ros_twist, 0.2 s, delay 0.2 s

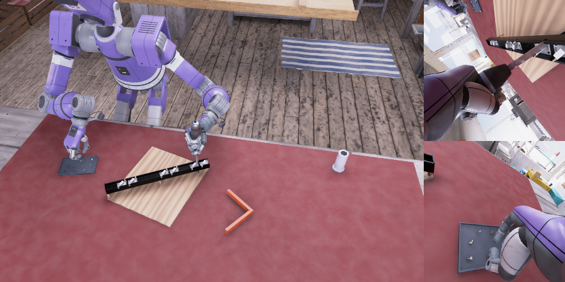R 471 -28 41, -2 1 -100, 96 -27 -2, 3, tips 17 34 106, 18 60 108, 6 43 74, -10 40 66. L 485 472 175, 93 31 -19, -28 95 16, 0, tips 37 -65 102, 20 -35 72, 5 -34 70, -9 -30 67. Base. Camera 1317 710 1082, -70 -15 -70, -21 98 -1

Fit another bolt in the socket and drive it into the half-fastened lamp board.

right_twist: {linear: {x: 0.000, y: 0.000, z: 0.000}, angular: {x: 0.00, y: 0.00, z: 0.00}}
right_gripper: {position: 0.003}
right_thumb: {thumb_x: 0.000, thumb_y: 0.000, thumb_z: 0.000}
right_index: {index_x: 0.000, index_y: 0.000, index_z: 0.000}
right_middle: {middle_x: 0.000, middle_y: 0.000, middle_z: 0.000}
right_ring: {ring_x: 0.000, ring_y: 0.000, ring_z: 0.000}
left_twist: {linear: {x: 0.007, y: 0.000, z: -0.012}, angular: {x: -0.02, y: 0.02, z: -0.06}}
left_gripper: {position: 0.000}
left_thumb: {thumb_x: 0.000, thumb_y: 0.000, thumb_z: 0.000}
left_index: {index_x: 0.000, index_y: 0.000, index_z: 0.000}
left_middle: {middle_x: 0.000, middle_y: 0.000, middle_z: 0.000}
left_ring: {ring_x: 0.000, ring_y: 0.000, ring_z: 0.000}
cmd_vel: {linear: {x: 0.000, y: 0.000}, angular: {z: 0.00}}
